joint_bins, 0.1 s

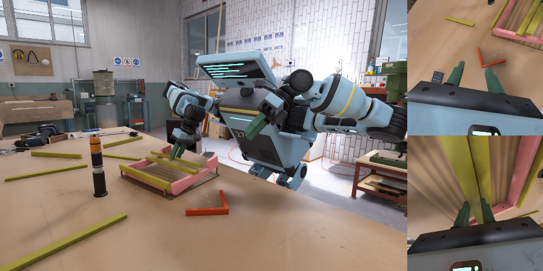R joints 148 12 -110 100 -91 87 -14, 535 -64 845, 31 -28 -91, 95 20 26, 26. L joints 144 81 -80 124 -87 69 -20, 512 327 1008, 64 -30 -70, -74 -47 -47, 48. Torso joints 266. Base. Camera 1041 773 1153, -61 -77 -22, -78 62 0

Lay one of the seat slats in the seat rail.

127 128 128 128 127 127 128 0 128 128 128 128 128 128 128 111 128 128 128 128
